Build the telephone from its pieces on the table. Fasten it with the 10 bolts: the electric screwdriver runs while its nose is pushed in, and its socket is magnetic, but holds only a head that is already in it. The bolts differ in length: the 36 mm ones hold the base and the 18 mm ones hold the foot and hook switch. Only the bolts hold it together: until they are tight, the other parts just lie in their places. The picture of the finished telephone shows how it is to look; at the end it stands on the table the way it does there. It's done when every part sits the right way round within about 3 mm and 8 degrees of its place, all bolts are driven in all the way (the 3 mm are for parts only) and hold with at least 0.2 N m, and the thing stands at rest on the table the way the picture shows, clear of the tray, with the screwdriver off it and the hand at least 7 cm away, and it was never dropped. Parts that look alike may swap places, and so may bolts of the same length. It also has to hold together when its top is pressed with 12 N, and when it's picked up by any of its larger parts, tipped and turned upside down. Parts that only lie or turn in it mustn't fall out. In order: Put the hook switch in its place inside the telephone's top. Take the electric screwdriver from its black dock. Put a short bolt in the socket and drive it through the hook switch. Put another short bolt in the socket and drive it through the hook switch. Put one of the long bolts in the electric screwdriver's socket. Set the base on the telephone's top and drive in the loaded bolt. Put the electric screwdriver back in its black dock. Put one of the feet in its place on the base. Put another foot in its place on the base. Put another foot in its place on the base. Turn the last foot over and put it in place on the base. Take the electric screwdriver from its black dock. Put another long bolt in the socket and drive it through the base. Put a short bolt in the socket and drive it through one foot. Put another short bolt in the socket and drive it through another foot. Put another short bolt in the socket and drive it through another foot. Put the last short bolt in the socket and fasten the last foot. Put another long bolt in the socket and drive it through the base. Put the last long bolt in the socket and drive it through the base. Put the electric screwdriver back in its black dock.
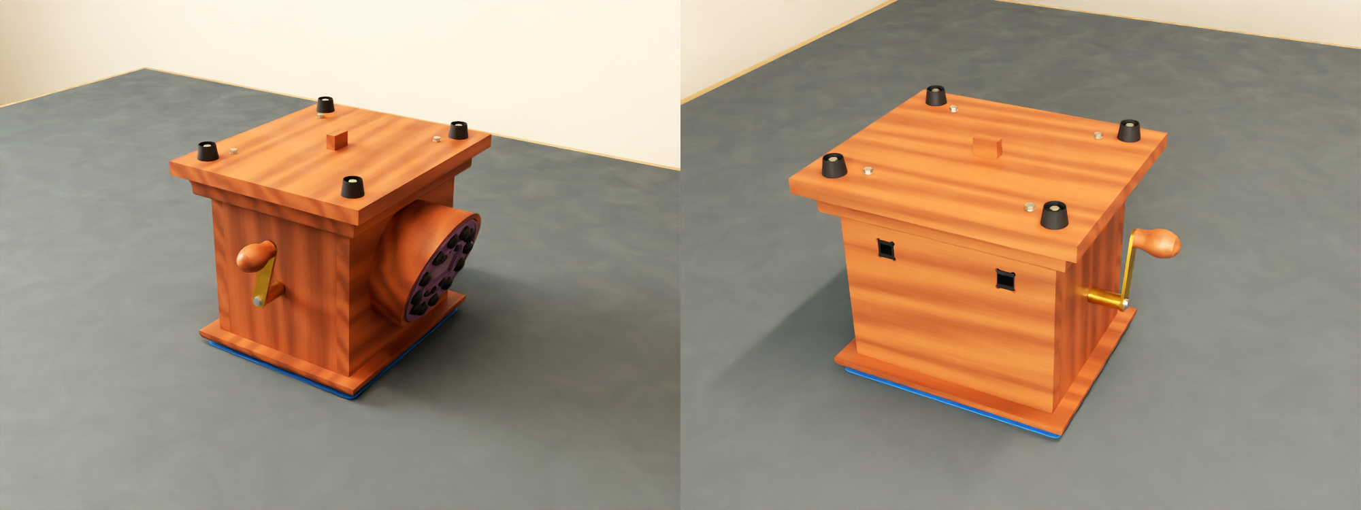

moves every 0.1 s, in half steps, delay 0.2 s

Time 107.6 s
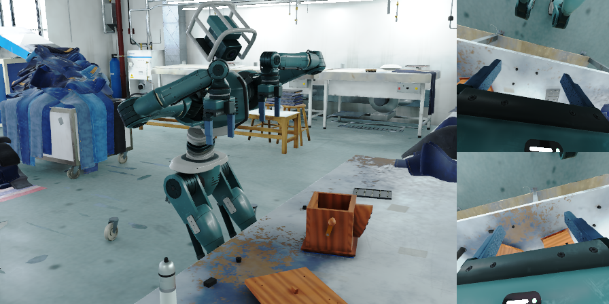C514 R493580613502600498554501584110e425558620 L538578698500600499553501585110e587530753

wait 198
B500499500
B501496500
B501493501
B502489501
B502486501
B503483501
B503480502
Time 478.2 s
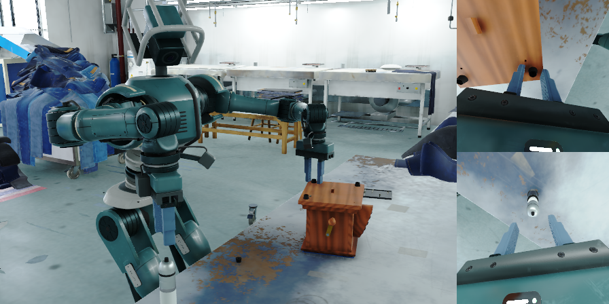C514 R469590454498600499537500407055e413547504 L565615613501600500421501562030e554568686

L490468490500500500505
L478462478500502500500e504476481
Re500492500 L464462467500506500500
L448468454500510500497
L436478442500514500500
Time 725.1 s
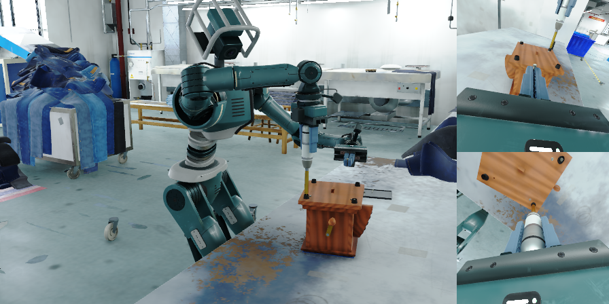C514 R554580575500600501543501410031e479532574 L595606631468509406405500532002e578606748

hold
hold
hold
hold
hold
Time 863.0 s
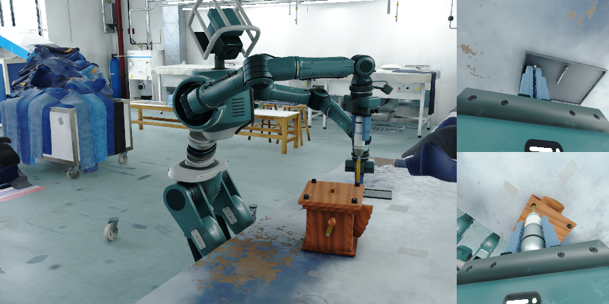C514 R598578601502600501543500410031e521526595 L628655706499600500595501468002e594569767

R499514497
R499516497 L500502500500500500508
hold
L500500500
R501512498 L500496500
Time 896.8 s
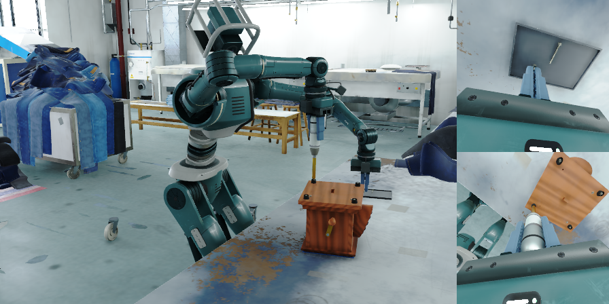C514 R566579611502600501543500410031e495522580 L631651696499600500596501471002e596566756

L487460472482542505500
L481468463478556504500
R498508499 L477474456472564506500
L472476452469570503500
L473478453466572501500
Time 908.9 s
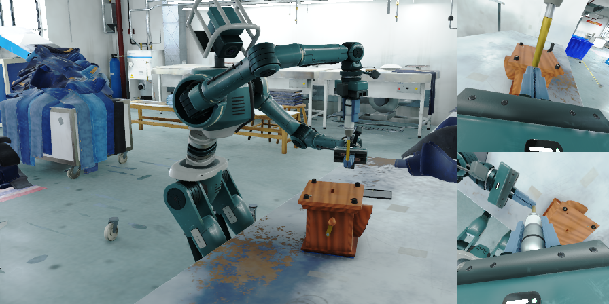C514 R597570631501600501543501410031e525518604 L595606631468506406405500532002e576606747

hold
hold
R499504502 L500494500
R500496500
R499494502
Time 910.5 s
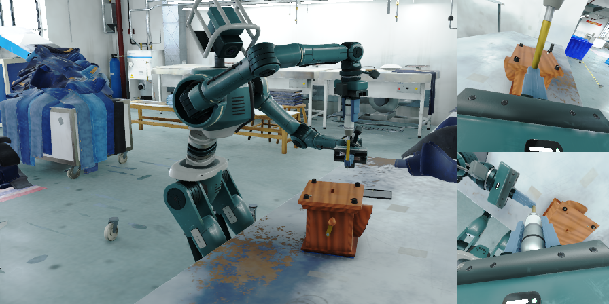C514 R597569631502600501543500410031e525518604 L595606631468505406405500533000e576606747

hold
hold
hold
hold
hold
hold
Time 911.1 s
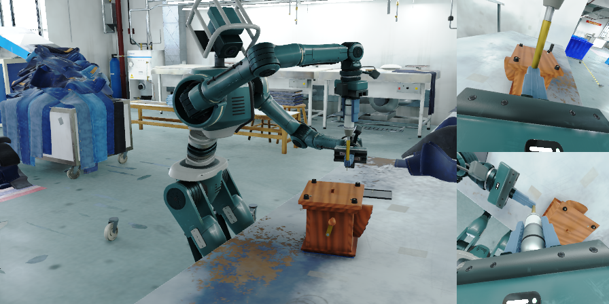C514 R597569631502600501543501410031e525518604 L595606631468505406405500532000e576606747

hold
hold
hold
hold
hold
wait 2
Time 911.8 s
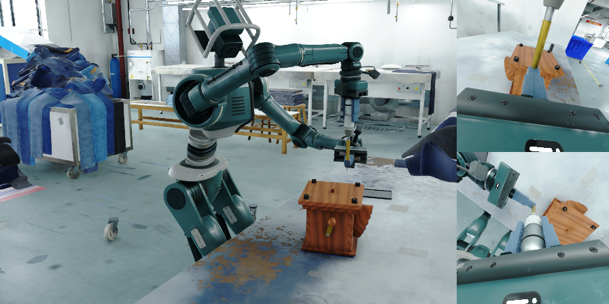C514 R597569631502600501543500410031e525518604 L595606631468505406405500532000e576606747

hold
hold
hold
hold
hold
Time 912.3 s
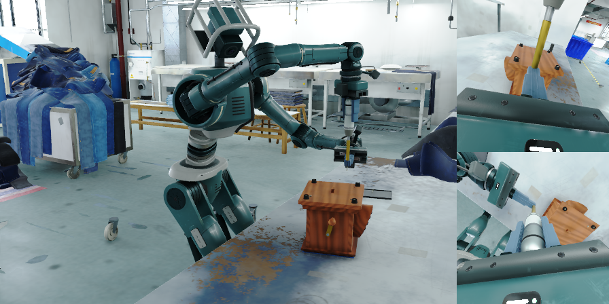C514 R597569631502600501543500410031e525518604 L595606631468505406405500532000e576606747

hold
hold
hold
hold
hold
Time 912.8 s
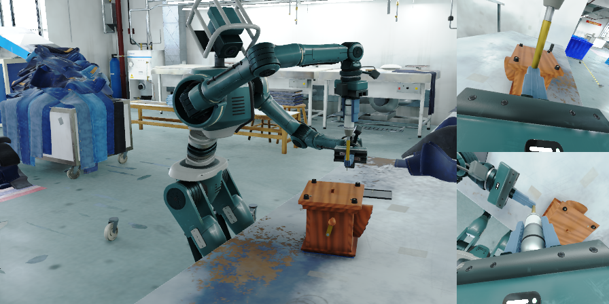C514 R597569631502600501543500410031e525518604 L595606631468505406405500532000e576606747

hold
hold
hold
hold
hold
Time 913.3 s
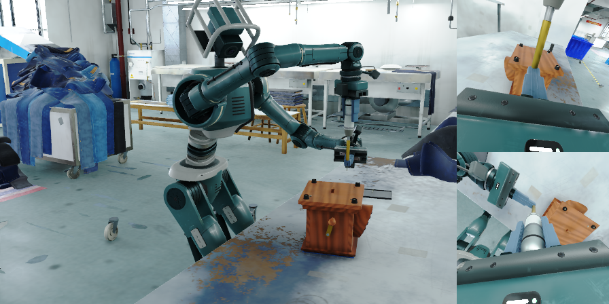C514 R597569631502600501543500410031e525518604 L595606631468505406405500532000e576606747

hold
hold
hold
hold
hold
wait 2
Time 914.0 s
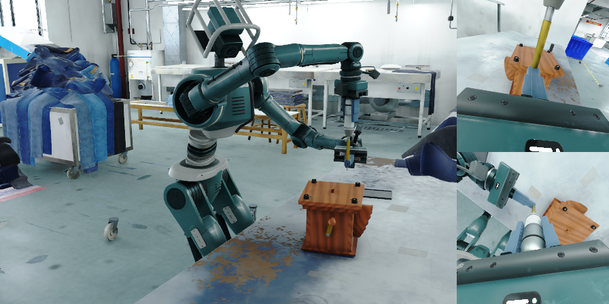C514 R597569631502600501543501410031e525518604 L595606631468505406405500532000e576606747

hold
hold
hold
hold
hold
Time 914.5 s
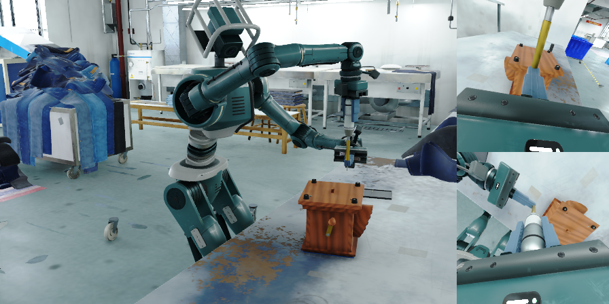C514 R597569631502600501543500410031e525518604 L595606631468505406405500532000e576606747

hold
hold
hold
hold
hold
hold
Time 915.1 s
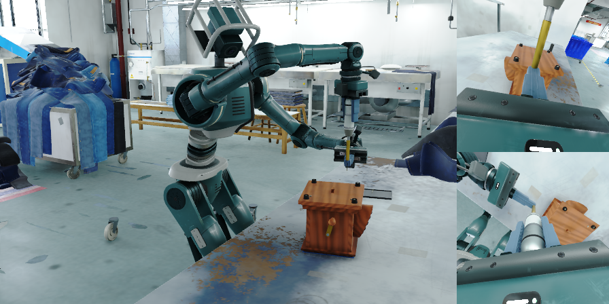C514 R597569631501600501543501410031e525518604 L595606631467505406405500533000e576606747

hold
hold
hold
hold
hold
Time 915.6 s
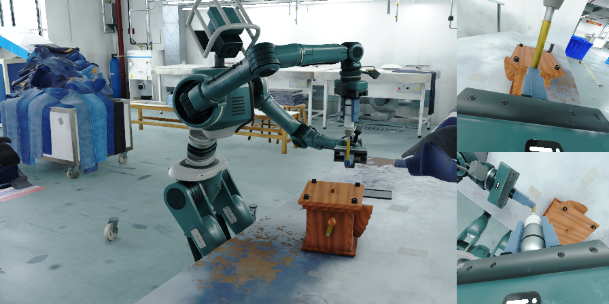C514 R597569631502600501543500410031e525518604 L595606631468505406405500532000e576606747

hold
hold
hold
hold
hold
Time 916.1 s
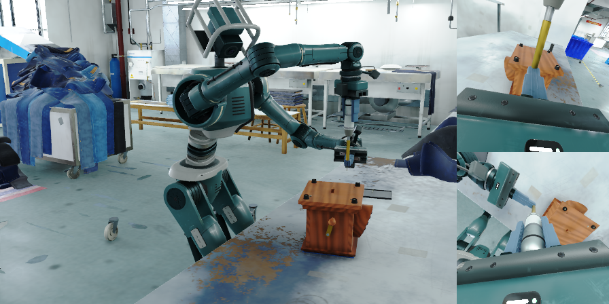C514 R597569631502600501543500410031e525518604 L595606631468505406405500532000e576606747

hold
hold
hold
hold
hold
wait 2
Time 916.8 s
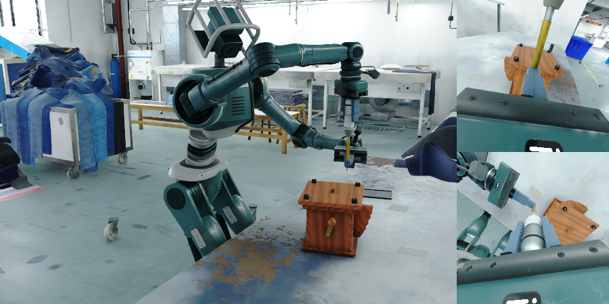C514 R597569631502600501543501410031e525518604 L595606631468505406405500532000e576606747

hold
hold
hold
hold
hold
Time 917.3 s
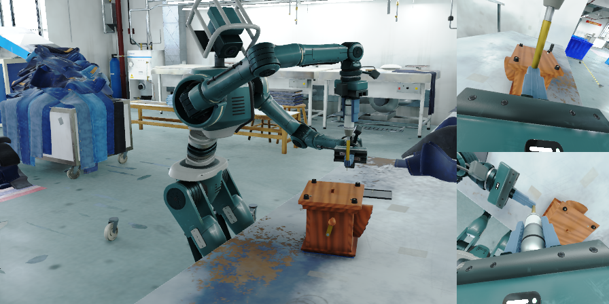C514 R597569631502600501543500410031e525518604 L595606631468505406405500532000e576606747

hold
hold
hold
hold
hold
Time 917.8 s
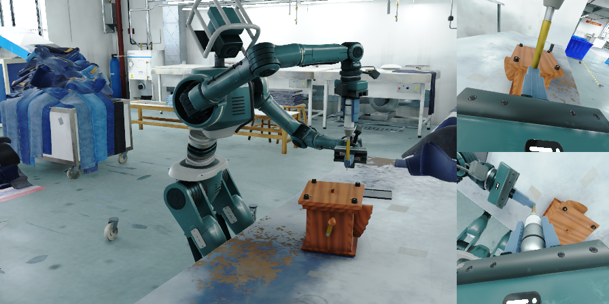C514 R597569631502600501543500410031e525518604 L595606631468505406405500532000e576606747

hold
hold
hold
hold
hold
hold
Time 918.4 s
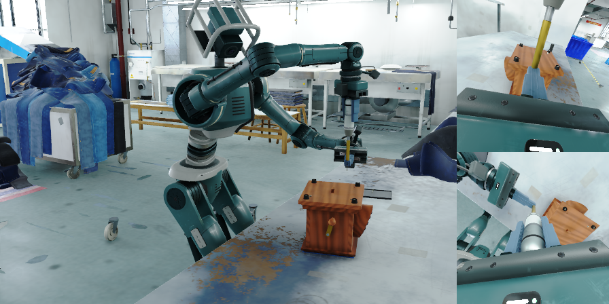C514 R597569631502600501543500410031e525518604 L595606631468505406405500532000e576606747

hold
hold
hold
hold
hold
hold
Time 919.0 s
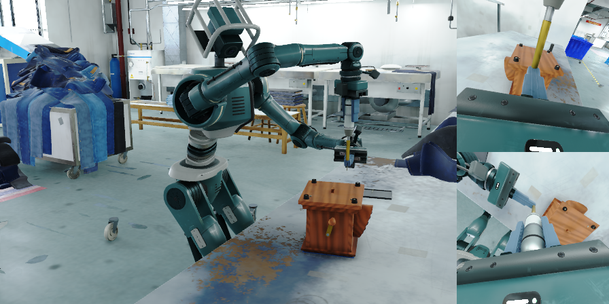C514 R597569631502600501543501410031e525518604 L595606631468505406405500533000e576606747

hold
hold
hold
hold
hold
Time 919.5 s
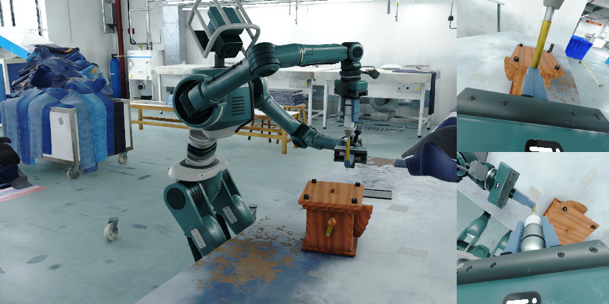C514 R597569631502600501543500410031e525518604 L595606631467505406405500533000e576606747

hold
hold
hold
hold
hold
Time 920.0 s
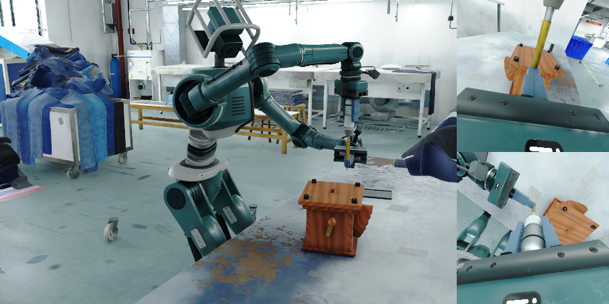C514 R597569631502600501543500410031e525518604 L595606631468505406405500532000e576606747

hold
hold
hold
hold
hold
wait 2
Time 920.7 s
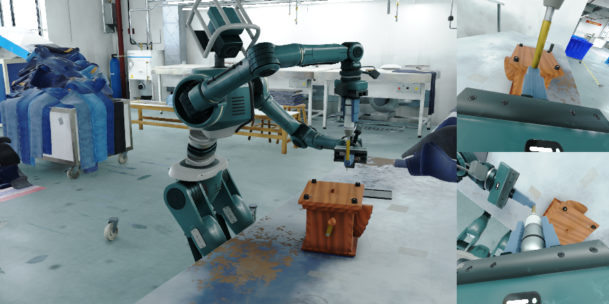C514 R597569631502600501543500410031e525518604 L595606631468505406405500532000e576606747

hold
hold
L500498500500500500514
hold
hold
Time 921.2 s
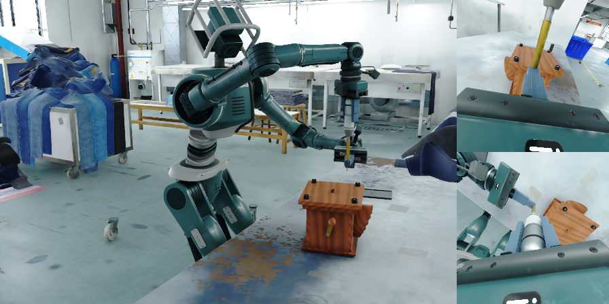C514 R597569631502600501543500410031e525518604 L595606631468505406405500532000e576606747

hold
hold
hold
hold
hold
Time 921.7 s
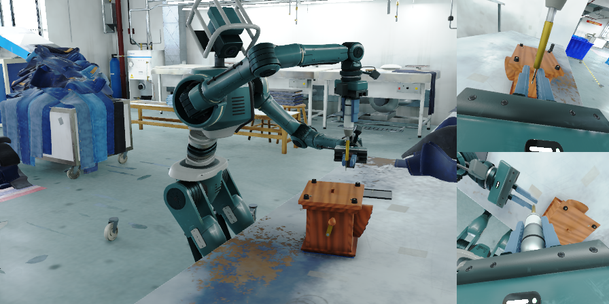C514 R597569631500600502543501410031e525518604 L595606631468505405405500532014e576606747

hold
R500496500
R498490499
R499484494
R498480484 L501502503
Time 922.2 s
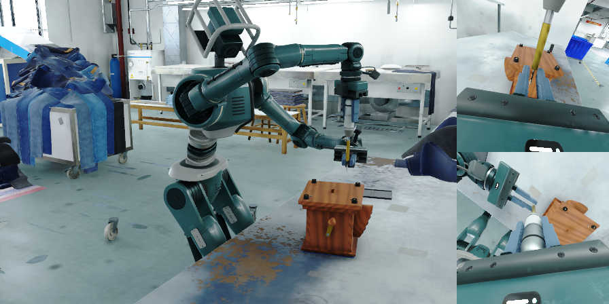C514 R597569631501600501543501410031e525518604 L595605631468505406405500532014e576606747

R497478469 L503502509
R494478451 L508502520503498499497
R493484431 L513506531511494498500
R493494413e477504473 L521510540521488497500
R493502406 L529518546537480496500
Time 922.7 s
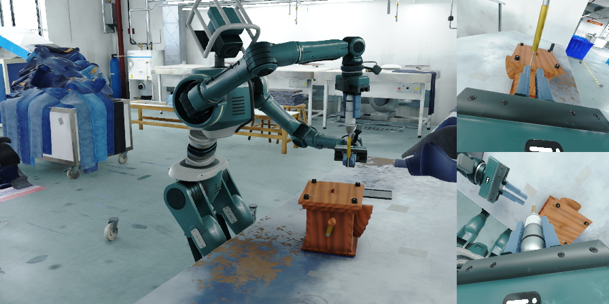C514 R596565623501600502543501410031e523518602 L596606634469507405405500531011e576606749

R492502415 L533524548549472494500
R492504430 L534524549557468494500
R494506443 L534524547558466496503
R497508457 L534526547560462499500
R499506473 L537528549562456505497
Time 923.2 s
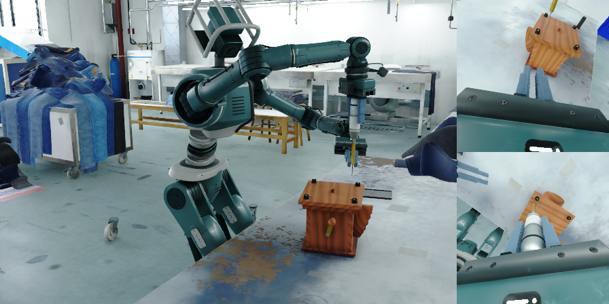C514 R594565602501600502543501410031e518520595 L604611646490544411400496509011e586591765

R500502486 L539528553561450509500
L536526550557446516500
L533524551552442520500
L530522549546442521500
L527520549542440523500
